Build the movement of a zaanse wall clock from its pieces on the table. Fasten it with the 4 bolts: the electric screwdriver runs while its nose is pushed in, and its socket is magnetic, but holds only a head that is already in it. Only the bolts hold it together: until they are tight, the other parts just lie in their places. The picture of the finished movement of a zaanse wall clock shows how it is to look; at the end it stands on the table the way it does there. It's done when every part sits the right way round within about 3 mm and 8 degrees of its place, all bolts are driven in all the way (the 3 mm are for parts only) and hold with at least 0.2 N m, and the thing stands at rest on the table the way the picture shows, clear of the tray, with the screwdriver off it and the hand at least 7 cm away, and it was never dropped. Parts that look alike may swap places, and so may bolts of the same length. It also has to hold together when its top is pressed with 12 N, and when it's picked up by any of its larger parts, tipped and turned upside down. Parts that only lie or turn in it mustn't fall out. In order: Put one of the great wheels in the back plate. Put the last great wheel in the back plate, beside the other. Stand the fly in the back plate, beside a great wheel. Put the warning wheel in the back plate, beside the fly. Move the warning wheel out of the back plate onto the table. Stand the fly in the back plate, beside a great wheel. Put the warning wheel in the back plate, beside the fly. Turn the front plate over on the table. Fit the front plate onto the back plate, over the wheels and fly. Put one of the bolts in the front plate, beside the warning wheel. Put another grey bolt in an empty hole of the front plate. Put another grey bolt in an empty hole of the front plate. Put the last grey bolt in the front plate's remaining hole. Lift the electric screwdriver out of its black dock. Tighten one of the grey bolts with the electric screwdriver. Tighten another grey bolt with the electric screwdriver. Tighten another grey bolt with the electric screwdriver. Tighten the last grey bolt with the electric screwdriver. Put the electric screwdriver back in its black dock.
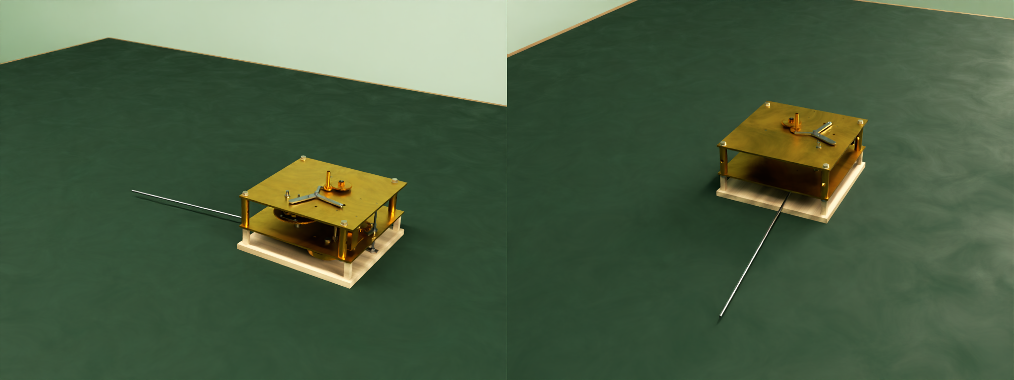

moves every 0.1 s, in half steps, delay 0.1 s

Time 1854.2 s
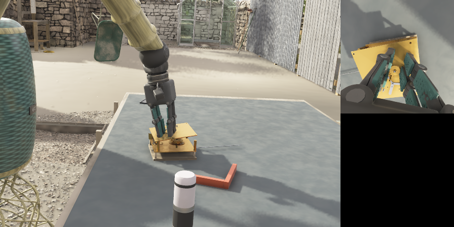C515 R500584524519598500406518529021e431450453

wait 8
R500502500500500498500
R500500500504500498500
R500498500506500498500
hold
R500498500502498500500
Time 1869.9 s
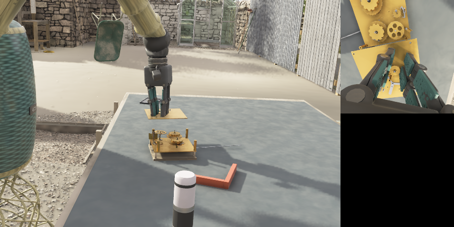C515 R494577554508600497405509531021e438449472

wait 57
R500496500
R500490500
R500482502
R498476502
R498474500
R500474500
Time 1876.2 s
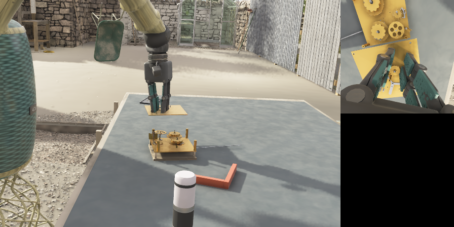C515 R494572554508600497406509532021e436448471

R500478500
R500486500
hold
hold
R500498500500500500500
hold
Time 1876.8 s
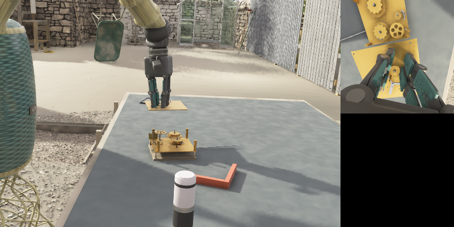C515 R494569553508600496405509531021e434447470

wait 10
R496500506
R493508513
R484520523
R475530536
R467538548
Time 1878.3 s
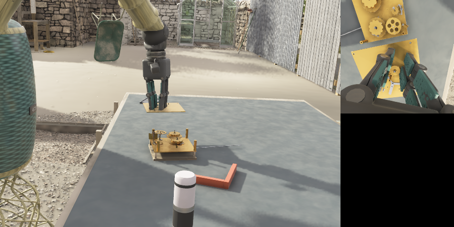C515 R491574558508600496405509532021e436447476

R462546559e517506563
R462550559
R466550553
R471550540
R478552530
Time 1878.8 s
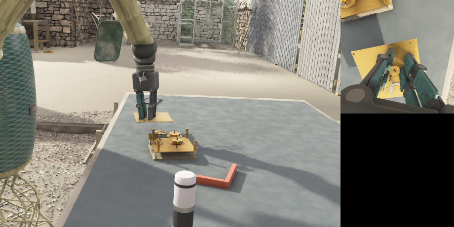C515 R482586572508600496405509531021e439448492

R487548517e519518535
R494538506
R498524500
R498514500
R498508500
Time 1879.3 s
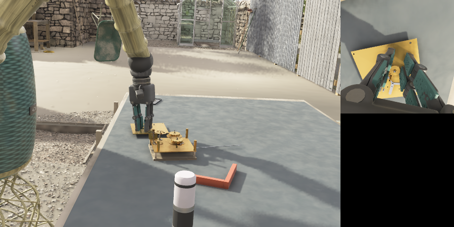C515 R480597575508600496405509531021e443452501

R500502500
hold
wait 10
R500500500
R500502500
R500502502
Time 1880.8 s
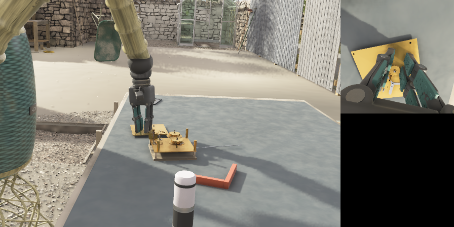C515 R480599575508600496405509531021e444453502

hold
R498500500
R498502500
hold
R500500500
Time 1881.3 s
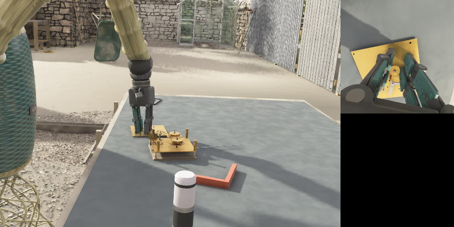C515 R480599575508600496405509531021e444453503

R500500500
R500498500
hold
hold
hold
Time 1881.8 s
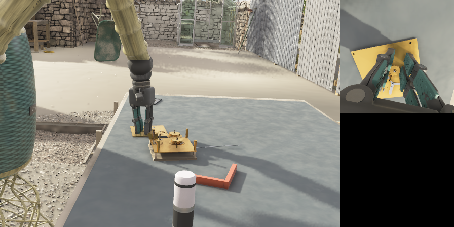C515 R480600575508600496405508531021e444453503

hold
hold
hold
hold
hold
hold
hold
hold
hold
hold
hold
R500500500
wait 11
R500502500500500500515
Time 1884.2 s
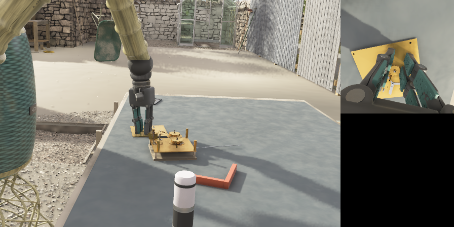C515 R480600575508600497405508531021e444453503

R500502500500500500510
hold
hold
hold
hold
hold
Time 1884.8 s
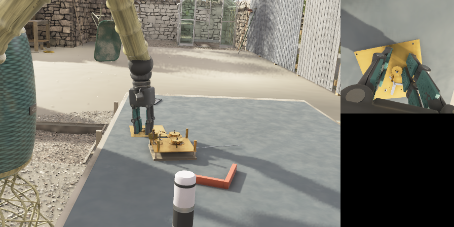C515 R480600575508600497405508532031e444453502

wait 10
R500500500
R500496500
R498486500
R498474500
R500462502
R500456502
